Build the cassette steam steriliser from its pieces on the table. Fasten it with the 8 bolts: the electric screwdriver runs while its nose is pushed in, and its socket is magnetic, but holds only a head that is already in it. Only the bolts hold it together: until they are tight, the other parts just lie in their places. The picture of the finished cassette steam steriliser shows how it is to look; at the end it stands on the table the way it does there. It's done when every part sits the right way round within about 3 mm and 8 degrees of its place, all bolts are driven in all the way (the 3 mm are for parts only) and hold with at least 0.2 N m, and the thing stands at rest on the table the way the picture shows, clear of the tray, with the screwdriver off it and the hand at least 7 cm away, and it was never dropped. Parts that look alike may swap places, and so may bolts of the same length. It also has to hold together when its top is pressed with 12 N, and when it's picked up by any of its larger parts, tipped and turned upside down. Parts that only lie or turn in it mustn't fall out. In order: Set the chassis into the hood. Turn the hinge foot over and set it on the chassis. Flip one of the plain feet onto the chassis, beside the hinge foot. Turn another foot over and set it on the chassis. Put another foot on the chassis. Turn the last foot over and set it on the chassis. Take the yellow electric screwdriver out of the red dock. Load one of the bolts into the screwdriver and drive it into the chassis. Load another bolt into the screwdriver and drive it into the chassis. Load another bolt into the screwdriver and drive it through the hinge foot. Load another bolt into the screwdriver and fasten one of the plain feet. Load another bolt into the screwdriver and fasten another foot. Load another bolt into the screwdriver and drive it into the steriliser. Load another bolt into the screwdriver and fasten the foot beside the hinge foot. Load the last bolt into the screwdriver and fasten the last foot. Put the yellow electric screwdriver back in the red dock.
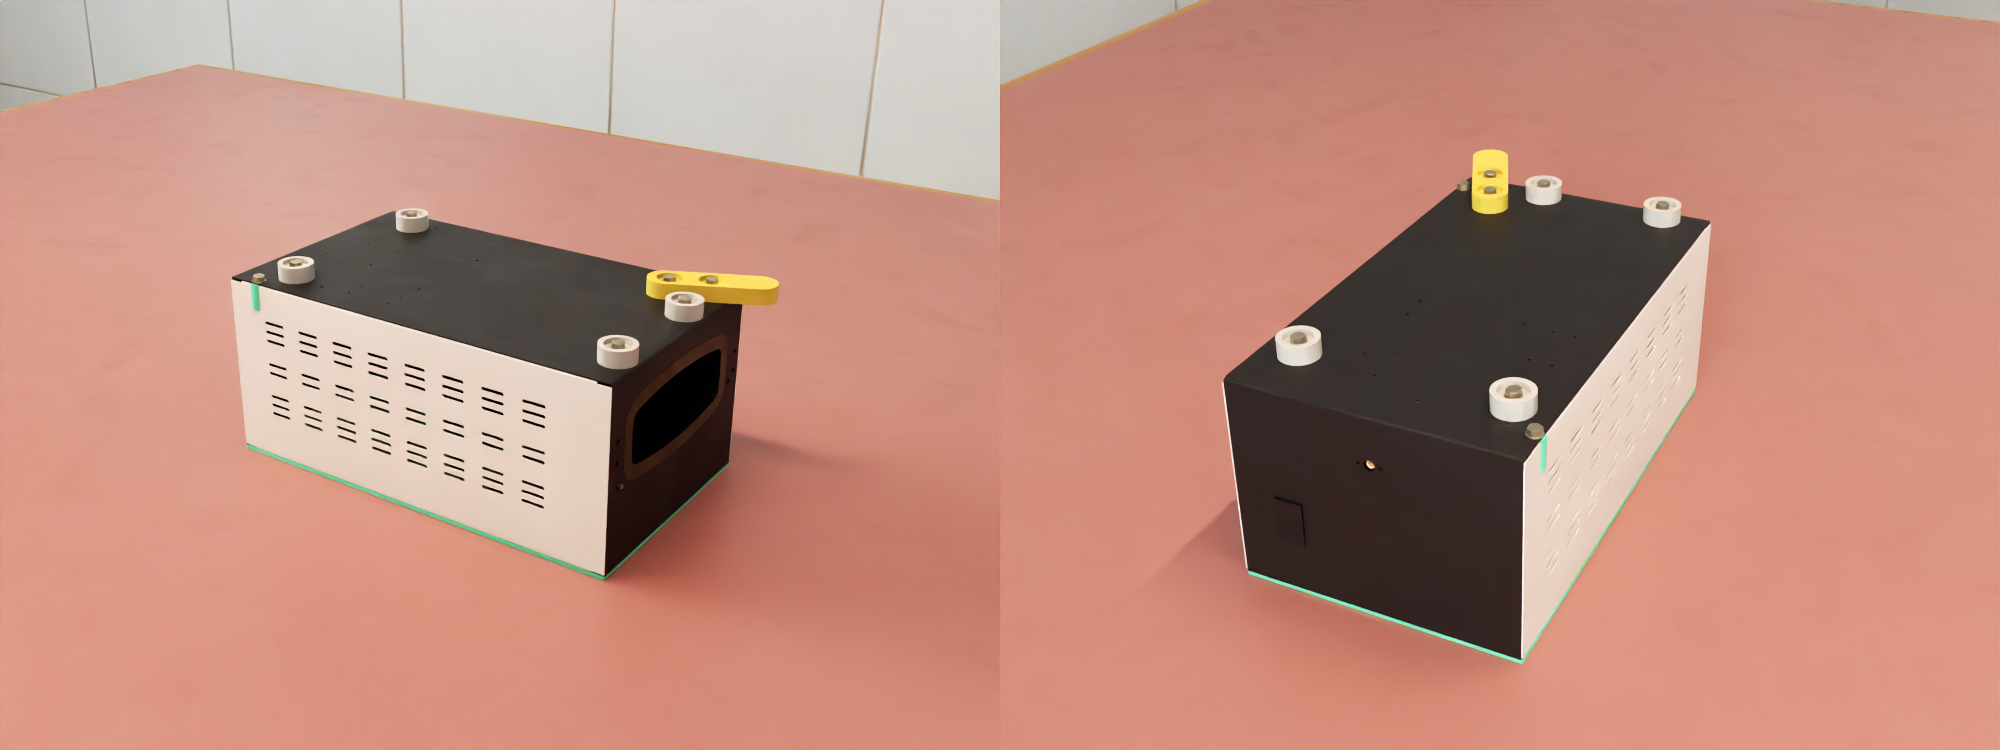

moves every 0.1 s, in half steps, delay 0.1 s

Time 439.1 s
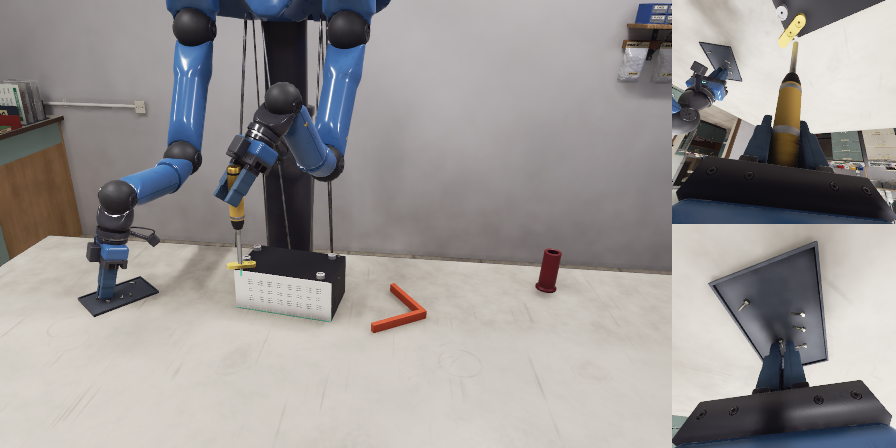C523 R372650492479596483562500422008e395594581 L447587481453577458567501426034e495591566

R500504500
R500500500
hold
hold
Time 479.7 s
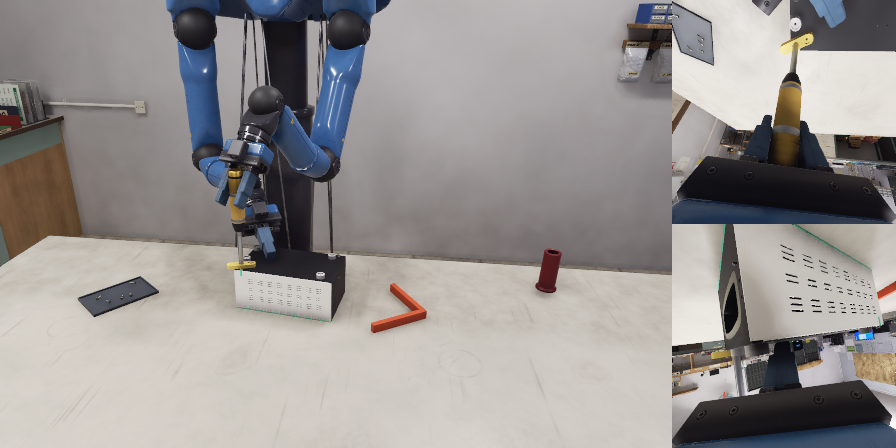C523 R467624497537544418591500542000e405602613 L449590484473577442590499457034e492594574

hold
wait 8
L500504498
L500496498
L500490498
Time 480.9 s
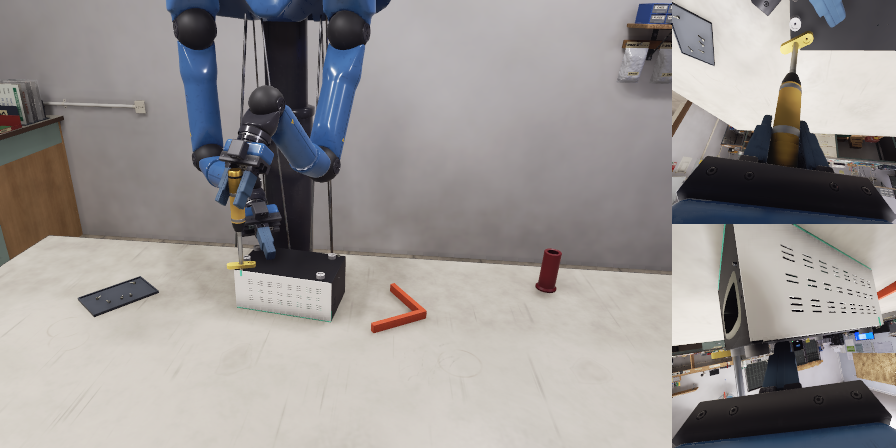C523 R467624497537544418591500542000e405602613 L449590484473577442590499456034e492594574

L498482498
L498476498
L500482500
L502488498
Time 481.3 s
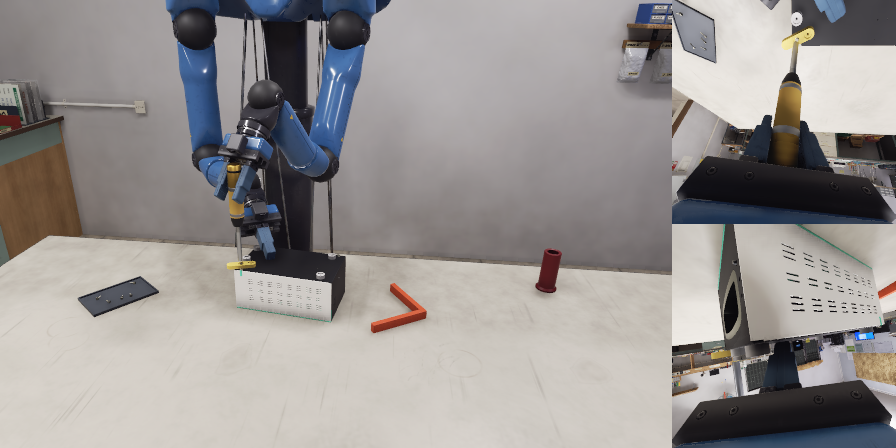C523 R467624497537544418591500542000e405602613 L448586483472577442590500456034e491593572

hold
hold
L500500500
hold
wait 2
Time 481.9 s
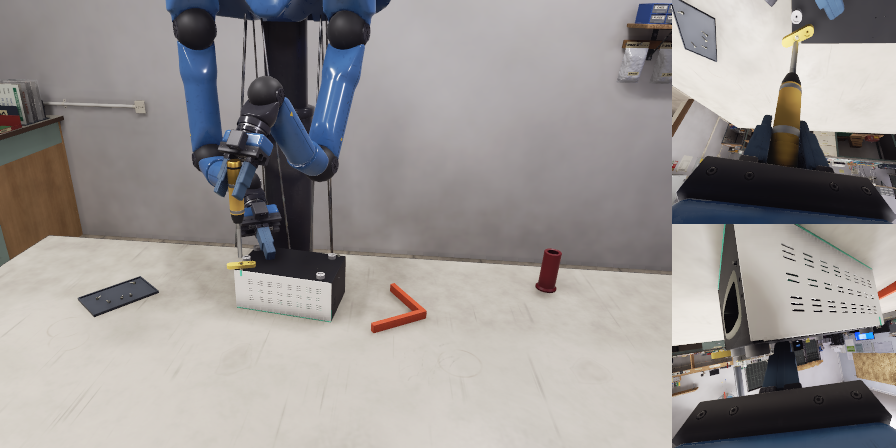C523 R467624497537544418591500542000e405602613 L448585484472577442590500456034e491593572

hold
hold
R498514502
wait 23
R496508506
R493498513
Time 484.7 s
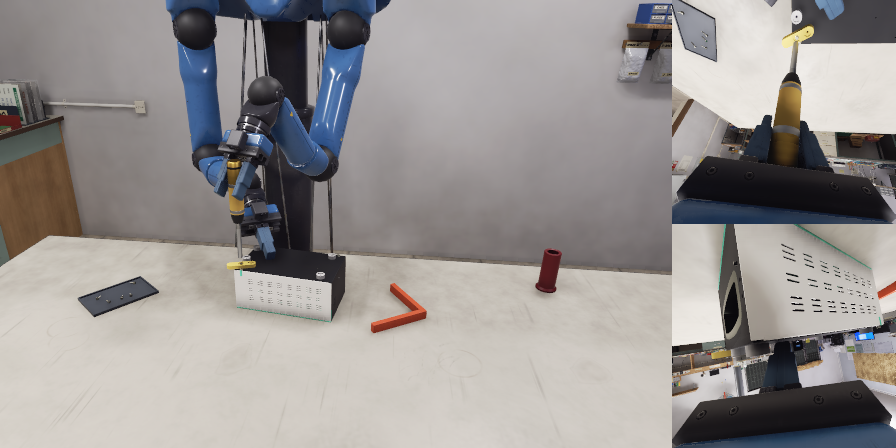C523 R467624497537544418591500541000e405602613 L448585483472577442590500456034e491593572

R485482515506504496500
R473464516509512487514
R451456509514526475509
R428454503521538460500
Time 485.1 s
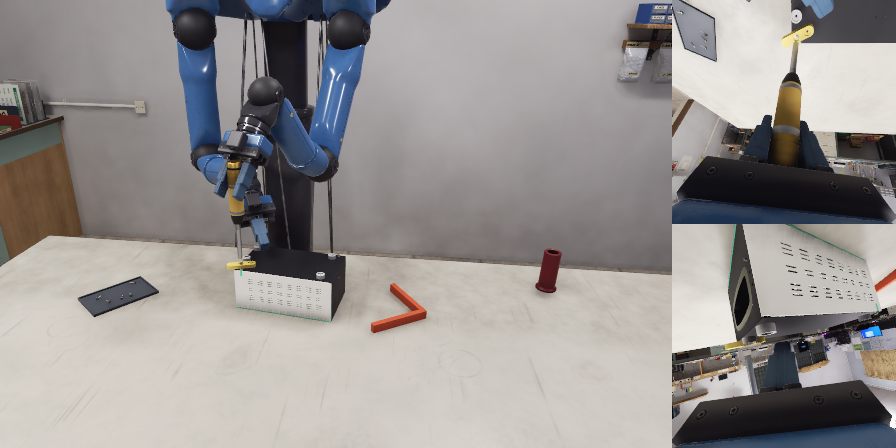C523 R462619500535547419593492535000e403603616 L449585483472577442590500456034e491593572

R413458494527548450500
R407464486528558444500
R405474483528562442500
R403484485528564442500
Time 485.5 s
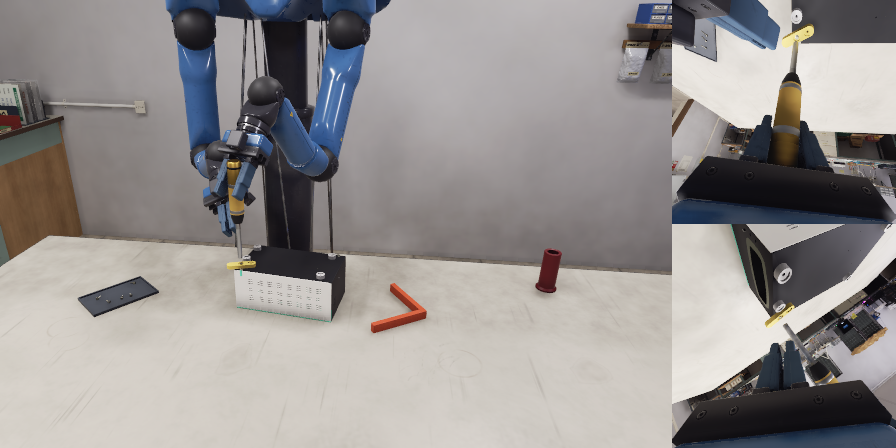C523 R442611498522552418587452493008e402603618 L448585483472577442590500456034e491593572

R401494487526566442500
R399500489526568444500
R399506491524568446500
R401506491523570448500
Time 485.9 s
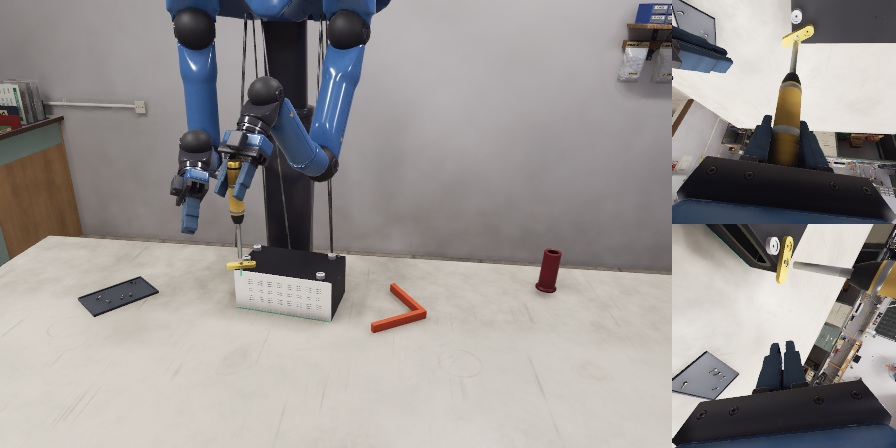C523 R420610495507562422543428446008e402603614 L449585483472577442590500456034e491593572

R401508491521572448500
R403508489519574451500
R409516490521574454500
R415526494525574456500
